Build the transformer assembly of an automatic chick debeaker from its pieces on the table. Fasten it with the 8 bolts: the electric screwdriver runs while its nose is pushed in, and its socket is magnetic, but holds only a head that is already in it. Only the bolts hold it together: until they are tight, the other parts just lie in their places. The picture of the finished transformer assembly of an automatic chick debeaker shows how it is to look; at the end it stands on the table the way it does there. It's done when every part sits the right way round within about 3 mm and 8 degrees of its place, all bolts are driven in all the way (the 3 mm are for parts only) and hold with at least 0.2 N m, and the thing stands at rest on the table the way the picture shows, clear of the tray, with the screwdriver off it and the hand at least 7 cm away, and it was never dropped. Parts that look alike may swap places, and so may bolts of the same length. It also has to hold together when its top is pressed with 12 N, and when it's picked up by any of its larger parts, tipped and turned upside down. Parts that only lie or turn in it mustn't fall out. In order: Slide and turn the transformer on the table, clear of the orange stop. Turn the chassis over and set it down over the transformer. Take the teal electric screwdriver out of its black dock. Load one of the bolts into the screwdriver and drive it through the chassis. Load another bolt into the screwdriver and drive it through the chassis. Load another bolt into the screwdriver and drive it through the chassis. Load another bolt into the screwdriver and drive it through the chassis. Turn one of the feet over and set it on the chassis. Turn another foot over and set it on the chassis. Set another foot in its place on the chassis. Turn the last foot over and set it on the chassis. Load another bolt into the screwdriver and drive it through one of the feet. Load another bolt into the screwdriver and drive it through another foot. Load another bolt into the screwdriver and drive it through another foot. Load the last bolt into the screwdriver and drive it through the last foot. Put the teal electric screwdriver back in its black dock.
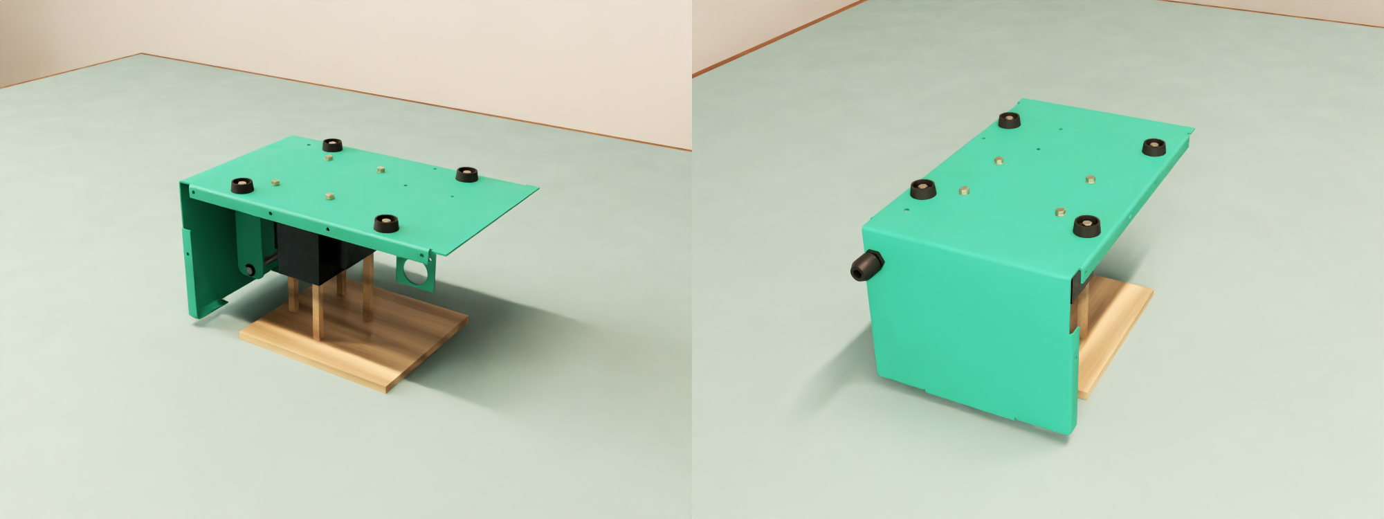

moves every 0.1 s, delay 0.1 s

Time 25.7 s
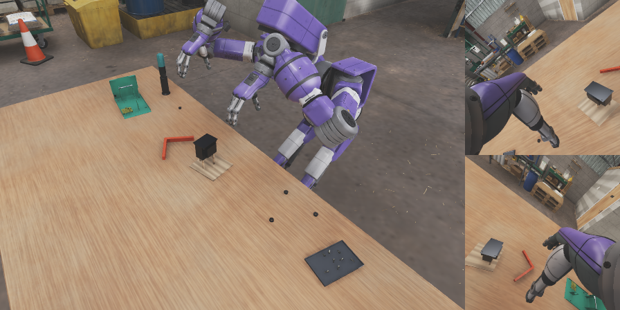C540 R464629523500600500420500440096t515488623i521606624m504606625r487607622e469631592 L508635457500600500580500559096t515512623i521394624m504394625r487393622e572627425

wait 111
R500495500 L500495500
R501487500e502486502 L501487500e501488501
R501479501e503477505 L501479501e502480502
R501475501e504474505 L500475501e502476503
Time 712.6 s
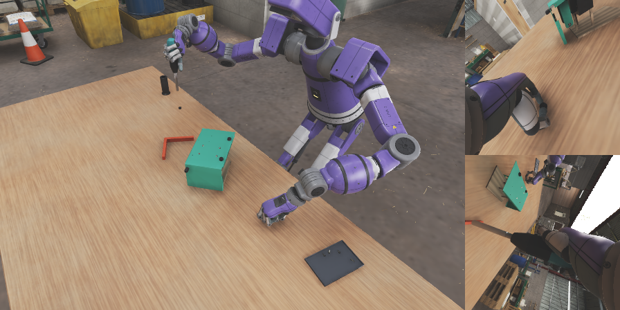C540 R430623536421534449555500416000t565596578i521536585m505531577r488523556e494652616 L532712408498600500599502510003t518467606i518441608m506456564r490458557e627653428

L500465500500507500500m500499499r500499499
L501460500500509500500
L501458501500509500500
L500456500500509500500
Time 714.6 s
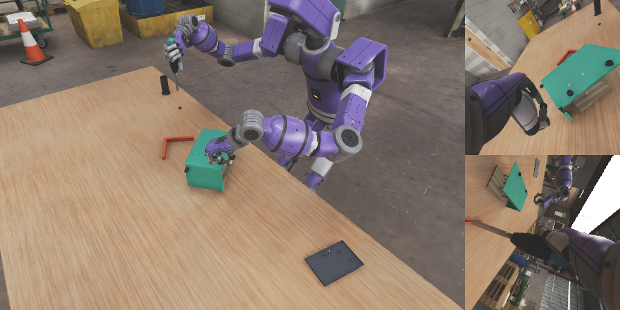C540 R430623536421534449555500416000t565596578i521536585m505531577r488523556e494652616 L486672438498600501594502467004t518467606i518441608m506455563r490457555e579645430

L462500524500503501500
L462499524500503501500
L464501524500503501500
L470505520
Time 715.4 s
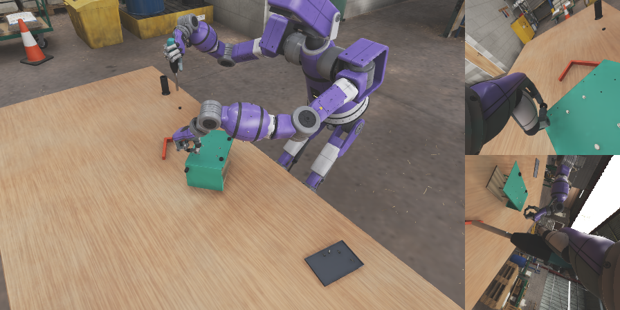C540 R430623536421534449555500416000t565596578i521536585m505531577r488523556e494652616 L459674455499600501592502460004t518467606i518441608m506455563r490457555e553639447

hold
hold
hold
Lt500494497
hold
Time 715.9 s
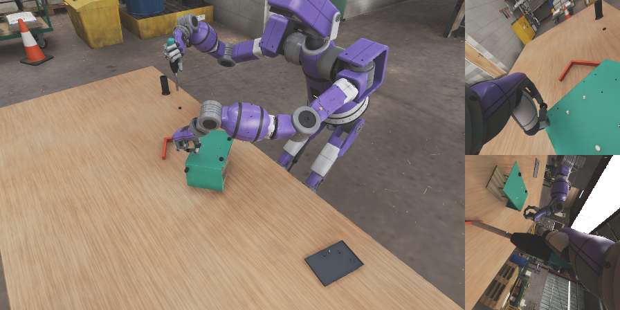C540 R430623536421534449555500416000t565596578i521536585m505531577r488523556e494652616 L459674455498600501592502460004t518467606i518441608m506455563r490457555e554640447

hold
hold
hold
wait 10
L501501501
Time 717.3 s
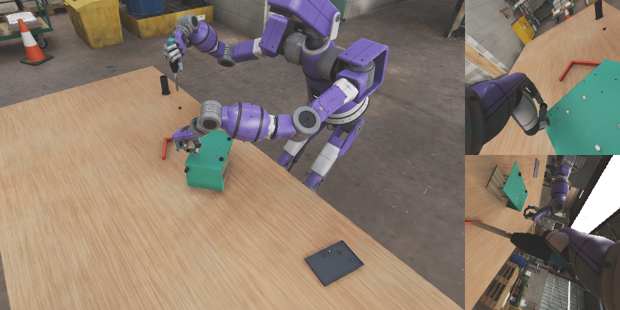C540 R430623536421534449555500416000t565596578i521536585m505531577r488523556e494652616 L459674455498600501592502460004t518467606i518441608m506455563r490457555e554640447

L502506505
L504511510
L505514510
L504515508
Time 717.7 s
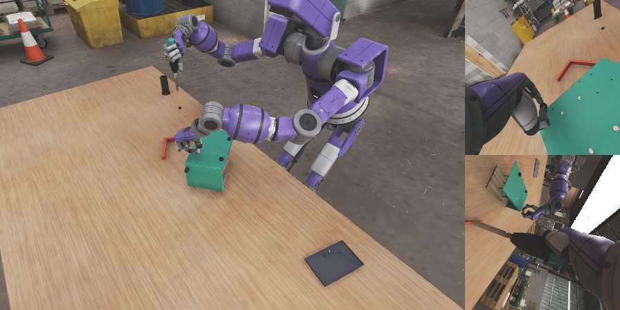C540 R430623536421534449555500416000t565596578i521536585m505531577r488523556e494652616 L460678458498600501592502460004t518467606i518441608m506455563r490457555e555642447

L502513505
L501511502
L501505500
L501502500
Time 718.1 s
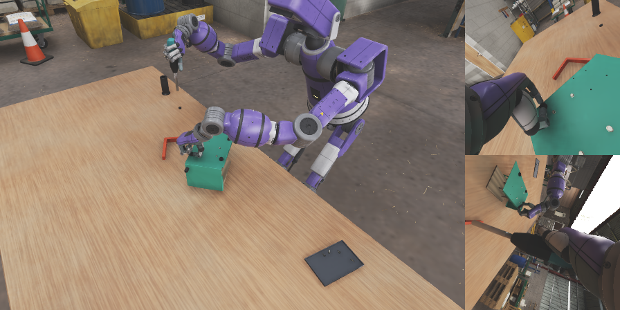C540 R430623536421534449555500416000t565596578i521536585m505531577r488523556e494652616 L461683460498600501592502460004t518467606i518441608m506455563r490457555e556646447

hold
hold
hold
Ri501499493m500500493
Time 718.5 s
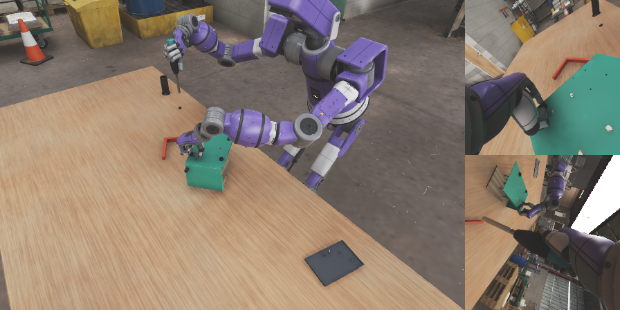C540 R430623536421534449555500416000t564596579i521536581m505532574r489524555e494652616 L461683460498600501592503460004t518467606i518441608m506455563r490457555e556646447

hold
Lt500496498i501505497
Ri500499493m500500493 Lt500499499i500502499
L500500500t500501500i500499500
Lt500502500
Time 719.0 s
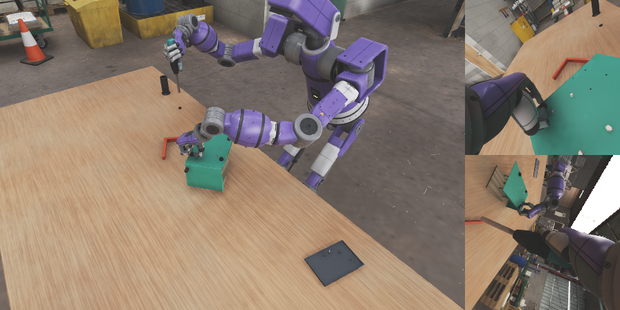C540 R430623536421534449555500416000t564596579i521535581m505531574r489524554e494652616 L461683460498600501592502460004t518467606i518441608m506455563r490457555e556646447

Lt500503501i500498500
Lt500503500i500497500
Lt500505500i499493500m500501502r500501502
Lt500505500m500501506r500501505
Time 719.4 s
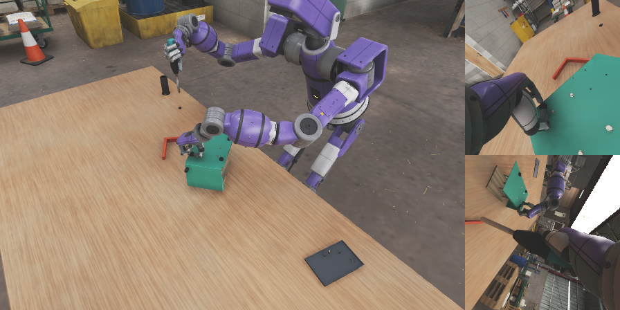C540 R430623536421534449555500416000t564596579i521535581m505531573r489524554e494652616 L461683460498600501592502460008t518470607i518438608m506455563r490457555e556646447

Lt499502500r500501506
Lm500500506r500501505
Lt500499500m500500506r500501505
Lr500501504
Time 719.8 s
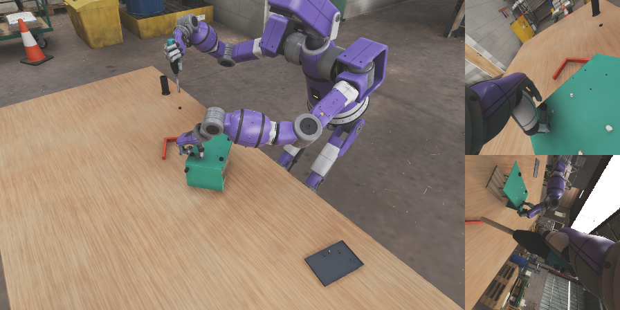C540 R430623536421534449555500416000t564596579i521535581m505531573r489524554e494652616 L461683460498600501592502460013t517473606i517433608m506456570r490459562e556646447

L500498500m500500503r500501503
L500491499
L499484497r500500501
L497480490m500500501
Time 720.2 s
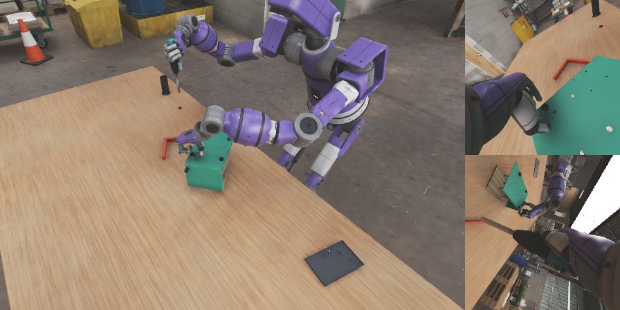C540 R430623536421534449555500416000t564596579i521535581m505531573r489524554e494652616 L461680459498600501592502460013t517473607i517433608m506456574r490460565e556645447

L495482486
L496489490
hold
hold
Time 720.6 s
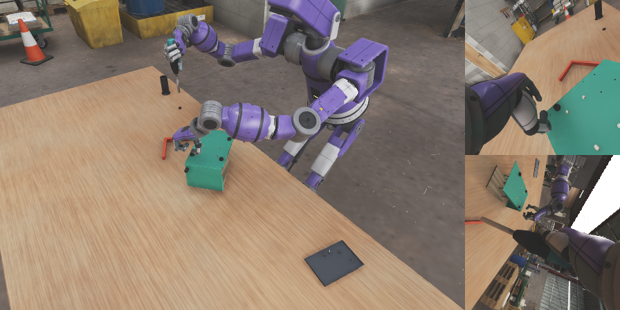C540 R430623536421534449555500416000t564596579i521535581m505531573r489524554e494652616 L459674455498600501592502460013t517473607i517433608m506457574r490460566e554640447

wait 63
B500499500
B499496500
B499493500
B498489500
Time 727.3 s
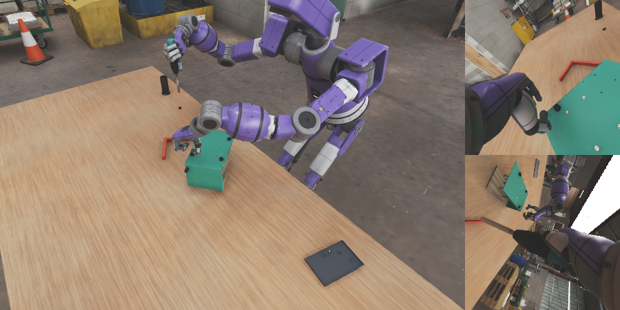C540 R430623536421534449555500416000t564596579i521535581m505531573r489524554e493652616 L459674456498600501592502460013t517473607i517433608m506457574r490460566e554640448

B497486500
B497484500
B497481500
B496478500
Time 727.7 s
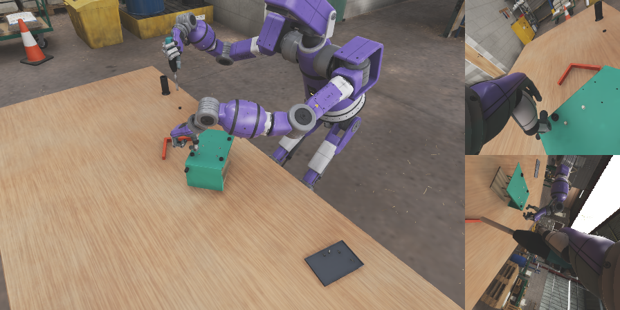C540 R427623541421534449555500416000t564596579i521535581m505531573r489524554e491652622 L457674461498600501592502460013t517473607i517433608m506457574r490460566e551640453

B496475500
B496473500
B495470500
B494469500
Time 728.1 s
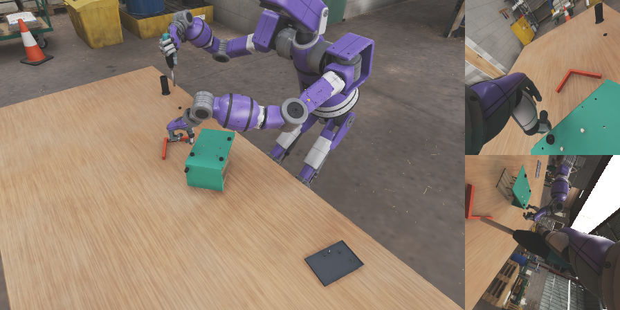C540 R422623551421534449555500416000t564596579i521535581m505531573r489524554e486652631 L452674470498600501592503460013t517473607i517433608m506457574r490460566e546640463

B494467500
B494466499
B494465499
B494463500
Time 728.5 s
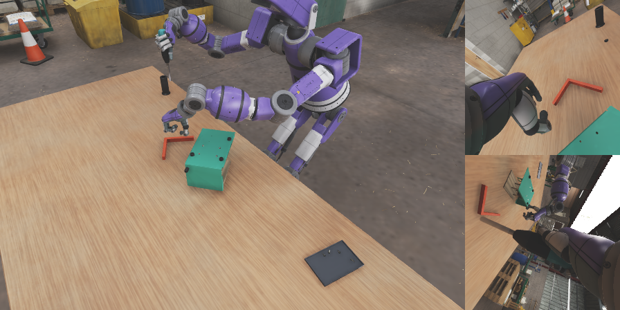C540 R415623564421534449555500416000t564596579i521535581m505531573r489524554e479652644 L445674484498600501592502460013t517473607i517433608m506457574r490460566e539640476

B493462500
B493461500
B493461500
B493461500
